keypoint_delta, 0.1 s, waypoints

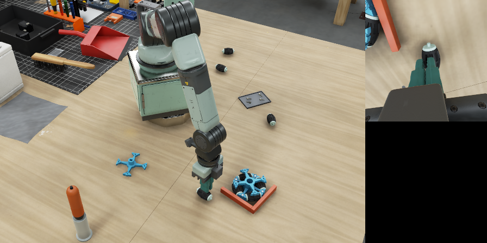R 76 1036 856, 0 100 0, -66 0 -76, 6. Camera 1082, 0 66 75, 100 0 0

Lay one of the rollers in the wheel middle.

R493495493524500530475500472
